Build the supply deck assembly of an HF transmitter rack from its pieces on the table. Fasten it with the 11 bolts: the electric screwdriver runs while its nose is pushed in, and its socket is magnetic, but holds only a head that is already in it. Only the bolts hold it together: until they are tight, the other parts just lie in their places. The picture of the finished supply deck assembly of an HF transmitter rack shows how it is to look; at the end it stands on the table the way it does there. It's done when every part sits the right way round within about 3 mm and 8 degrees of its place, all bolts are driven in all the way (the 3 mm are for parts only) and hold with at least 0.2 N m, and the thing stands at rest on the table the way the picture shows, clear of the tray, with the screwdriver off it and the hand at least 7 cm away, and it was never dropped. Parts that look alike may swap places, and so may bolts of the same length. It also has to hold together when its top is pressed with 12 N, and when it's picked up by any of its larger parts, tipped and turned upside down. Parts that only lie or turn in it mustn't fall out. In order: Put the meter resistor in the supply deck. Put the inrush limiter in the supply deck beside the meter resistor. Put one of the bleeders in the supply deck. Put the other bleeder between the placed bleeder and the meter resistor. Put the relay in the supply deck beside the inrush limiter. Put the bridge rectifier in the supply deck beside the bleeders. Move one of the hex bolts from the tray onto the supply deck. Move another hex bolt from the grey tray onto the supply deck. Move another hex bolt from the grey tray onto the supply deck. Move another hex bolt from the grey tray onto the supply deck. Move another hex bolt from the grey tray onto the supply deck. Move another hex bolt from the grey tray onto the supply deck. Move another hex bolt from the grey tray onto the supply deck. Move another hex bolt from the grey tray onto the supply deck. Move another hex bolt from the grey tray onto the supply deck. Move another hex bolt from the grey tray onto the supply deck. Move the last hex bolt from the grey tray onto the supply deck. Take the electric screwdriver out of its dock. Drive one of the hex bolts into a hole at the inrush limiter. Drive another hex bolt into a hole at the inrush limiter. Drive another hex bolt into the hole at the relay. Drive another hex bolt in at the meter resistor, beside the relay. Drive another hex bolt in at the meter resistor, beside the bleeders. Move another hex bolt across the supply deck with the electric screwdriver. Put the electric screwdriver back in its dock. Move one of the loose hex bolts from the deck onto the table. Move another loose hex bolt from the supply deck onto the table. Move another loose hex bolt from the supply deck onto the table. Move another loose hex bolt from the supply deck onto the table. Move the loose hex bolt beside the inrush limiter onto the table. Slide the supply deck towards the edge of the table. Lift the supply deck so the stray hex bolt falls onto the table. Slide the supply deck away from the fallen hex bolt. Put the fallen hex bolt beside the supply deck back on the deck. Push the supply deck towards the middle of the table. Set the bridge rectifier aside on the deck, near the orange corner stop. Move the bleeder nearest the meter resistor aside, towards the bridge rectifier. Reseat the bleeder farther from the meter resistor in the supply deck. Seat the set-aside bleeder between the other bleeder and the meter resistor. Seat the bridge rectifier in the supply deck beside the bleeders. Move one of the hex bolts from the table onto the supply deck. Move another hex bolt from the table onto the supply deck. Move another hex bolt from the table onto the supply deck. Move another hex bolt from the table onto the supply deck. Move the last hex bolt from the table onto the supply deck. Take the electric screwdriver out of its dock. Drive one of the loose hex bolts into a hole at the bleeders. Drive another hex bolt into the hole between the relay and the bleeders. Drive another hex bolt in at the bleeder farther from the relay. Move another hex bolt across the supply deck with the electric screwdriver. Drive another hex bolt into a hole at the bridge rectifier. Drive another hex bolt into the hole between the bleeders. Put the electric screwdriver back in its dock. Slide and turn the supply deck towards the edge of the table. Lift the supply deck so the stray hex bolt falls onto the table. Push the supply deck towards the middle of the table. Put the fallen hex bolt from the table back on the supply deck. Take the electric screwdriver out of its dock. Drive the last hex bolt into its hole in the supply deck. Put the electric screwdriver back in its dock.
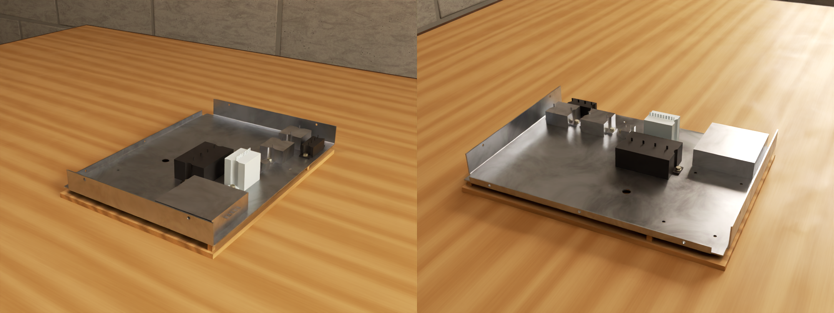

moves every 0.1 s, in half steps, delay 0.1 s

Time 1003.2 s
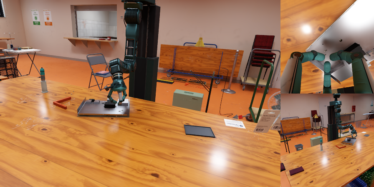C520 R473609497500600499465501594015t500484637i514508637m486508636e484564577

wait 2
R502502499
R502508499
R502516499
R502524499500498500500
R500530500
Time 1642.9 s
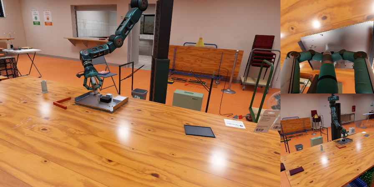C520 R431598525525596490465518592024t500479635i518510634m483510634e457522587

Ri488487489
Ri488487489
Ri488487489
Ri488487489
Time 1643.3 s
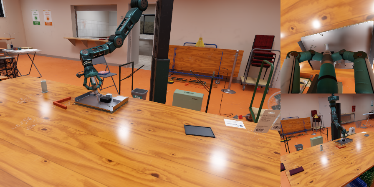C520 R431598525525596490465518592024t500479635i518510634m483510634e457522587

Ri488487489
Ri488487489
Ri488487489
Ri488487489
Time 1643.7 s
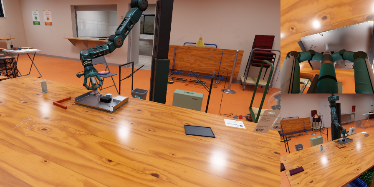C520 R431598525525596490465518592024t500479635i518510634m483510634e457522587

Ri488487489
Ri488487489
Ri488487489
Ri488487489
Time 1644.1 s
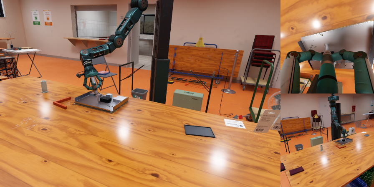C520 R431598525525596490465518592024t500479635i518510634m483510634e457522587

Ri488487489m513492489
Ri488487489m513492489
Ri488487489m513492489
Ri488487489
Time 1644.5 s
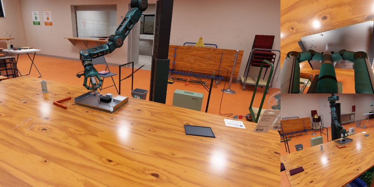C520 R431598525525596490465518592024t500479635i518510634m483510633e457522587

Ri488487489
Ri488487489
Ri488487489
Ri488487489m513492489
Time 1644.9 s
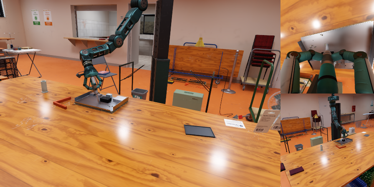C520 R431598525525596490465518592024t500479635i518510634m483510633e457522587

Ri488487489m513492489
Ri488487489m513492489
Ri488487489m513492489
Ri488487489m513492489
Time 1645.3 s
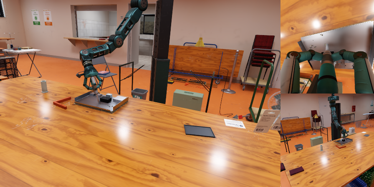C520 R431598525525596490465518592024t500479635i518510634m483510633e457522587

Ri488487489m513492489
R500500500i488487489m513492489
R502498499i488487489m513492489
Ri488487489m513492489
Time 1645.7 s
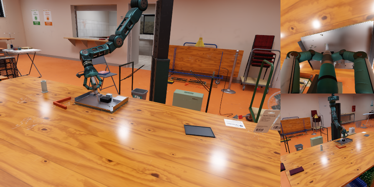C520 R431598525525596490465518592024t500479635i518510634m483510633e457522587

Ri488487489m513492489
R500498500i488487489m513492489
Ri488487489m513492489
Ri488487489m513492489
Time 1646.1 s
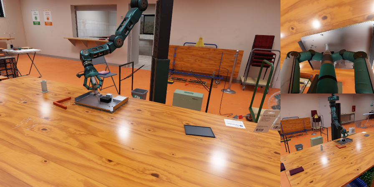C520 R431598525525596490465518592024t500479635i518510634m483510633e458522587

Ri488487489m513492489
Ri488487489m514492489
Ri488487489
Ri488487489
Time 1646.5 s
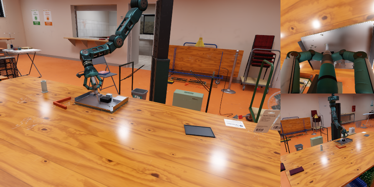C520 R431598525525596490465518592024t500479635i518510634m483510634e458522587

Ri488487489
Ri488487489
Ri488487489
Ri488487489
Ri488487489
Ri488487489
Ri488487489
Ri488487489
Ri488487489
Ri488487489
Ri488487489
Ri488487489
Ri488487489
Ri488487489
Ri488487489
Ri488487489
Ri488487489
Ri488487489
Ri488487489
Ri488487489
Ri488487489
Ri488487489
Ri488487489
Ri488487489
Ri488487489
Ri488487489
Ri488487489
Ri488487489
Ri488487489
Ri488487489
Ri488487489
Ri488488489
Ri488488489
Ri488488489
Ri488488489
Ri488488489
R503496500i488488489m514491489
R504496499i488488489m514491489
